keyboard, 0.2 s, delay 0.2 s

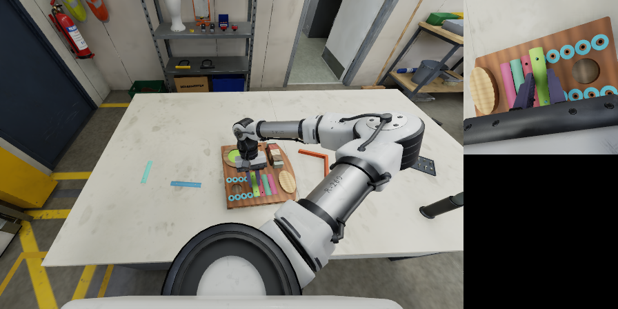R 89 601 328, 20 88 -44, -98 17 -12, 21. Base. Head 0 52. Camera 656, 0 79 62, 100 0 0

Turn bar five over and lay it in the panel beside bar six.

> d1 f5 w1 x5
